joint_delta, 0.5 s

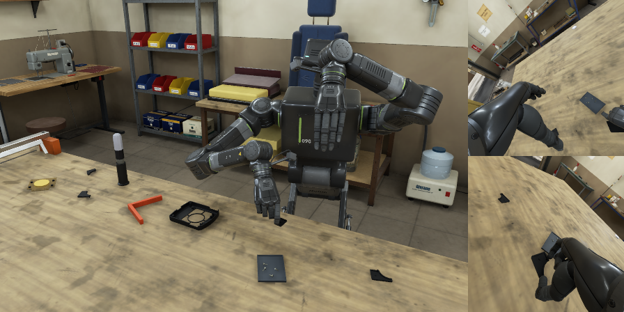R joints 63 38 -51 120 49 -84 45, 491 -93 73, -3 10 -99, 93 36 1, 25, tips 16 19 107, 17 74 108, 6 45 63, -10 43 56, -22 42 51. L joints 124 16 -72 79 -105 102 -121, 552 35 382, 0 0 -100, -100 0 0, 96, tips 15 12 123, 21 -106 124, 4 -106 125, -13 -107 122, -28 -104 102. Torso joints 180. Base. Camera 1535 84 734, -88 -26 -39, -28 96 -2

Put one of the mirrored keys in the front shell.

R475556529547449435622485t500505499i500495499m500500501r500500500l501499501 B500500500
